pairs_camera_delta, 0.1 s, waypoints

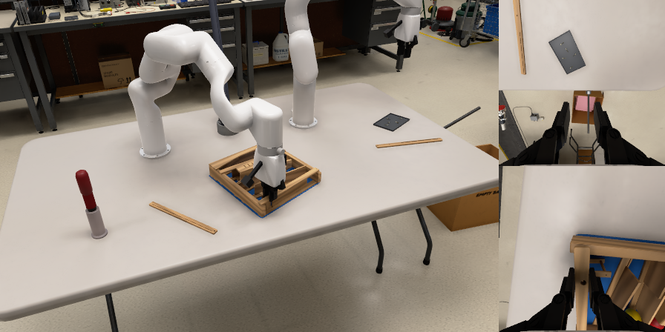R 65 81 1291, 3 85 53, -67 -37 64, 19. L 647 -483 1720, 4 85 53, -33 -49 81, 35. Camera 833, -4 -84 -53

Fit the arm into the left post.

R: position x=+4 y=+0 z=+3 rotation rx=-0.3 ry=-0.3 rz=+0.4 grip=-10 | L: position x=+0 y=+0 z=+0 rotation rx=+0.1 ry=+0.1 rz=-0.3
